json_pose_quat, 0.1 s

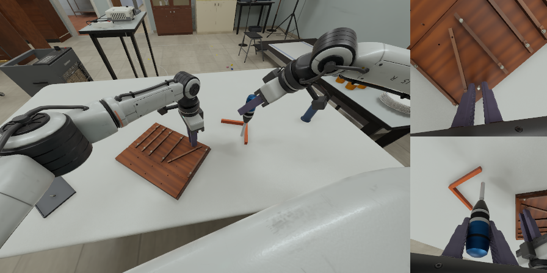R 461 -299 187, 52 18 -84, -33 94 0, 37. L 496 -100 38, 0 0 -100, 99 12 0, 14. Base. Head -20 50. Camera 142 -26 499, 60 -22 -77, -34 -94 0
{"right": {"position": [0.461, -0.299, 0.187], "rotation": [0.281, -0.160, 0.945, 0.047], "gripper": 0.037}, "left": {"position": [0.496, -0.100, 0.038], "rotation": [0.000, -0.665, -0.747, 0.001], "gripper": 0.014}, "base": [0.000, 0.000, 0.000], "head": [-0.348, 0.874]}

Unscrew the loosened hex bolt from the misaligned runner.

{"right": {"rotation": [0.280, -0.160, 0.945, 0.047], "gripper": 0.027}, "left": {"position": [0.496, -0.100, 0.037], "rotation": [0.000, -0.821, -0.571, 0.001]}}
